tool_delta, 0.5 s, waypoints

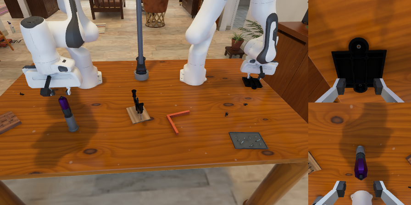R -388 446 615, 0 100 0, -100 0 -8, 50. L 673 617 1041, 0 100 0, -98 0 18, 50. Camera 669, 1 63 78, 100 -1 0

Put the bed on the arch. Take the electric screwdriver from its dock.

R500500500 L495503510500500497500
